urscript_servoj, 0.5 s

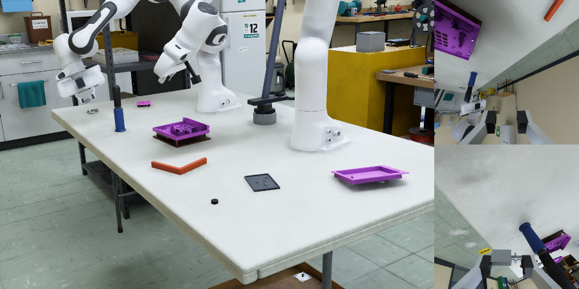R joints -11 30 0 106 22 63 -98, 641 -415 132, -21 38 -90, -93 22 30, 38. L joints 43 -11 -16 148 55 14 -76, 520 148 277, 37 -47 -80, 78 62 0, 26. Camera 1185 1633 555, -48 -82 -31, -86 51 -4
servoj([-0.1916, 0.5235, 0.0067, 1.8449, 0.3807, 1.0992, -1.7093]) # right
rq_move(134) # right
servoj([0.7495, -0.1907, -0.2734, 2.5892, 0.9646, 0.2500, -1.3220]) # left
rq_move(171) # left

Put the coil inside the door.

servoj([-0.1406, 0.5710, 0.0503, 1.6664, 0.4154, 1.4035, -1.4453]) # right
rq_move(166) # right
servoj([0.8302, -0.0676, -0.4985, 2.4763, 1.4655, 0.7499, -2.1911]) # left
